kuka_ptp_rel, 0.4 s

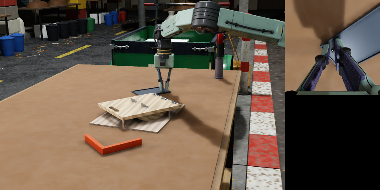R joints -28 106 106 91 74 75 -156, 763 -141 24, 0 1 -100, 99 13 0, 10. Torso joints 611. Base. Camera 386 1511 483, 27 -92 -28, -96 -27 -2

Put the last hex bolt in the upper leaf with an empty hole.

PTP_REL {A1 0.06, A2 -0.36, A3 0.29, A4 -0.44, A5 0.30, A6 -0.36, A7 0.01}
